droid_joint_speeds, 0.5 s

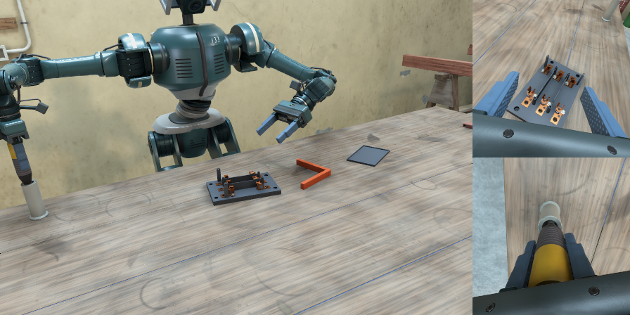R joints 86 99 -83 93 -89 93 -116, 315 -588 165, 1 0 -100, 94 34 1, 35. L joints 49 46 -52 102 -74 51 -48, 481 68 158, 14 -88 -46, -99 -16 0, 80. Torso joints 335. Base. Camera 1364 -434 529, -84 37 -40, 43 90 -6

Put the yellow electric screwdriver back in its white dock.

[0.00, 0.01, 0.00, 0.02, -0.01, 0.00, 0.02, 0.51, -0.01, 0.01, 0.01, 0.01, 0.01, 0.00, -0.01, 0.27, 0.001, 0.000, 0.000, 0.000]
